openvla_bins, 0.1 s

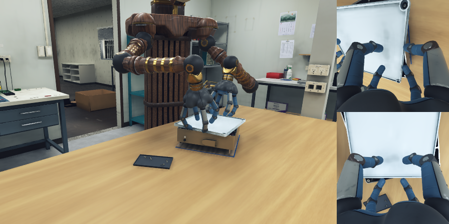R 150 50 1059, 17 85 50, 20 46 -86, 84, tips 0 -50 179, 49 0 179, -4 53 179, -53 4 179. L 289 4 1254, -20 98 -4, -21 0 98, 83, tips 0 53 179, 50 0 179, 0 -50 179, -52 5 179. Base. Camera 1198, 1 -97 -25

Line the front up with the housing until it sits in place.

129 128 129 128 128 128 92 128 128 128 128 128 128 129 127 128 128 128 128 127 128 127 128 128 128 103 128 127 127 126 128 128 128 130 128 128 128 128 128 128 128
